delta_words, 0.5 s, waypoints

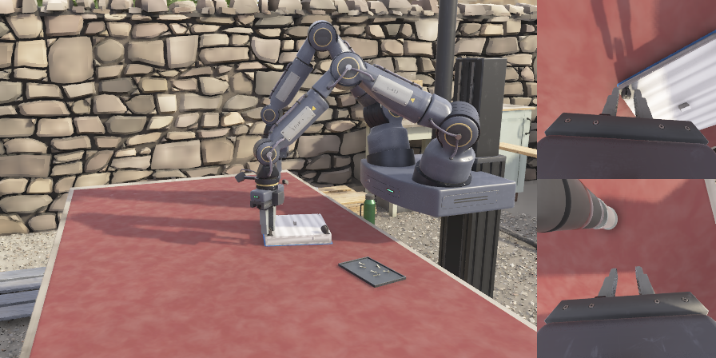R 9 421 1783, 0 100 0, 97 0 -23, 32. L -9 483 1390, 1 100 -1, 53 0 85, 26. Base. Camera 531, 0 24 97, 100 2 0

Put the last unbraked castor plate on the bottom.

R right 0 L left 1 up 22 close 1 B500500500
